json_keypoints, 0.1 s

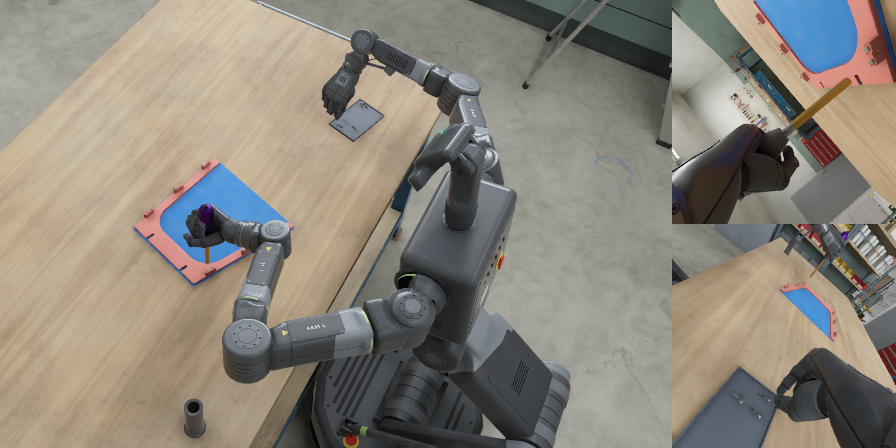R 506 -449 47, 0 1 -100, 17 99 1, 0, tips 15 41 124, 16 55 126, 7 44 74, -10 41 66, -22 39 59. L 596 227 195, 69 72 -10, -70 69 17, 0, tips 36 -63 103, 20 -36 70, 6 -35 71, -9 -30 66, -21 -29 65. Base. Camera 1 1030 1631, 17 -57 -80, -89 -44 12
{"right": {"points": [505.8, -450.1, 167.4, 504.2, -458.9, 47.3, 507.5, -439.2, 47.5], "thumb": [14.6, 41.4, 124.1], "index": [16.1, 55.0, 125.6], "middle": [6.5, 43.7, 74.1], "ring": [-10.3, 40.7, 65.8], "little": [-21.6, 39.4, 59.4]}, "left": {"points": [513.8, 140.9, 207.4, 589.2, 234.3, 196.9, 603.2, 220.4, 193.6], "thumb": [35.7, -63.0, 103.3], "index": [19.7, -35.6, 70.5], "middle": [5.5, -34.7, 70.9], "ring": [-9.2, -30.2, 66.2], "little": [-20.7, -29.0, 64.9]}, "base": [0.0, 0.0, 0.000]}

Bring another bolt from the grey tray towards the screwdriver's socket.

{"right": {"points": [501.7, -450.0, 162.9, 500.2, -458.6, 42.8, 503.4, -438.9, 43.0], "thumb": [14.6, 43.2, 123.9], "index": [16.1, 53.0, 125.6], "ring": [-10.3, 40.7, 65.9], "little": [-21.2, 39.6, 58.8]}, "left": {"points": [513.9, 140.9, 208.5, 589.2, 234.2, 197.3, 603.2, 220.4, 194.0], "thumb": [34.3, -64.7, 101.9], "index": [20.8, -44.4, 57.8], "middle": [5.5, -43.8, 53.9], "ring": [-11.0, -43.2, 53.2], "little": [-20.4, -39.8, 47.8]}, "base": [-0.2, 0.1, 0.000]}
